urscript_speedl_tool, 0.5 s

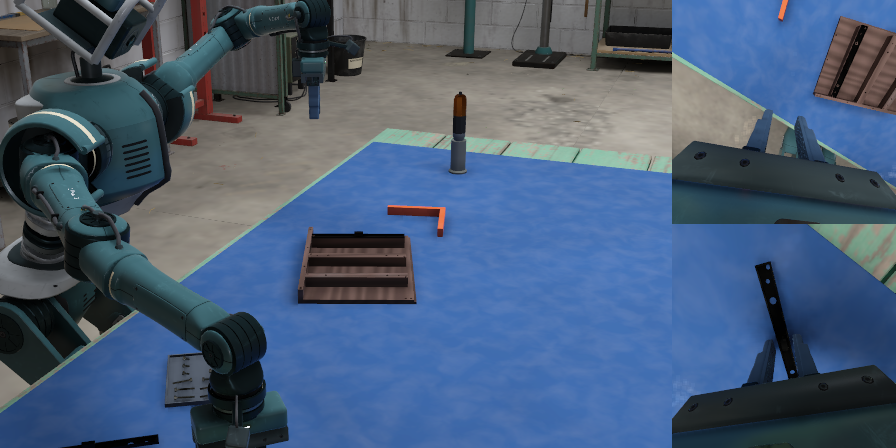R -127 728 940, 1 100 0, -95 1 -32, 26. L -53 490 1909, 0 100 1, -4 1 -100, 32. Base. Camera 747, -1 37 93, 100 1 0

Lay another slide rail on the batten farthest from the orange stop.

speedl(in_tool([0.000, 0.000, 0.000, 0.00, 0.00, 0.00]), a=5) # right
rq_move(255) # right
speedl(in_tool([0.000, 0.000, 0.000, 0.00, 0.00, 0.00]), a=5) # left
rq_move(181) # left
set_base([0.000, 0.000, 0.000])
